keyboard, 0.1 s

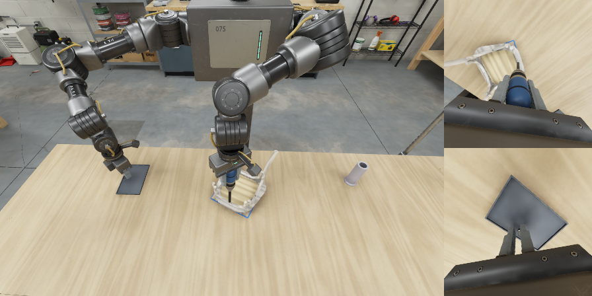R -410 686 486, 0 100 0, 75 0 -67, 12. L 15 528 353, 0 100 1, -88 0 -48, 35. Base. Camera 713, -1 74 67, 100 2 0

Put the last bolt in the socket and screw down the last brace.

R> f3 L> x35
